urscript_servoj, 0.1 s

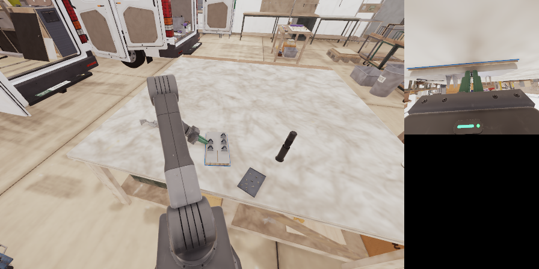R joints -9 68 82 -54 67 149, 591 -123 32, -14 -78 -61, 98 -18 0, 6. Torso joints 449. Base. Camera -85 -11 736, 72 -10 -68, -13 -99 0
servoj([-0.1564, 1.1786, 1.4346, -0.9466, 1.1642, 2.5949])
rq_move(241)
set_torso([0.449])
set_base([0.000, 0.000, 0.0000])

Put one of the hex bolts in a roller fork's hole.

servoj([-0.1569, 1.1793, 1.4351, -0.9462, 1.1632, 2.5961])
rq_move(246)
